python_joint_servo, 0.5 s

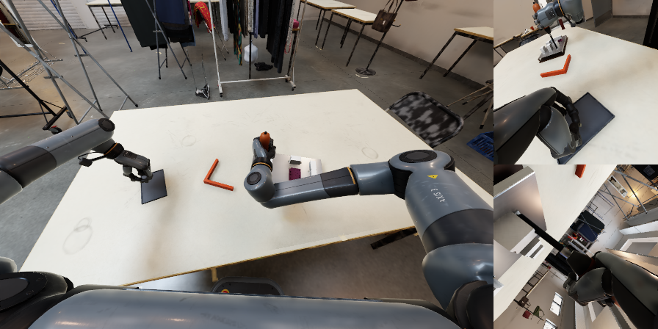R joints 66 42 -100 109 -22 -95 29, 589 -86 177, 70 -71 -3, 71 70 -2, 0, tips 38 58 105, 24 37 69, 6 36 69, -13 33 63. L joints 35 79 -47 80 118 -78 -71, 482 436 42, -25 8 -96, -24 96 14, 0, tips 17 -40 107, 24 -52 109, 6 -45 65, -13 -42 58. Torso joints 608. Base. Camera 127 3 598, 64 2 -77, 4 -100 0
right.servo_j([1.160, 0.737, -1.750, 1.902, -0.385, -1.655, 0.508])
right.gripper.move(0.000)
right.move_thumb(0.038, 0.058, 0.105)
right.move_index(0.024, 0.037, 0.069)
right.move_middle(0.006, 0.036, 0.069)
right.move_ring(-0.013, 0.033, 0.063)
left.servo_j([0.619, 1.370, -0.813, 1.402, 2.055, -1.358, -1.230])
left.gripper.move(0.000)
left.move_thumb(0.017, -0.040, 0.107)
left.move_index(0.024, -0.052, 0.109)
left.move_middle(0.006, -0.045, 0.065)
left.move_ring(-0.013, -0.042, 0.058)
torso.move(0.608)
base.move(0.000, 0.000, 0.000)

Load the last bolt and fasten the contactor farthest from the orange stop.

right.servo_j([1.154, 0.731, -1.752, 1.884, -0.387, -1.644, 0.516])
right.move_thumb(0.037, 0.060, 0.104)
right.move_index(0.023, 0.046, 0.056)
right.move_middle(0.009, 0.045, 0.058)
right.move_ring(-0.011, 0.044, 0.054)
left.servo_j([0.641, 1.433, -0.797, 1.509, 2.141, -1.281, -1.090])
left.move_thumb(0.018, -0.042, 0.106)
left.move_index(0.024, -0.048, 0.106)
left.move_ring(-0.013, -0.041, 0.058)
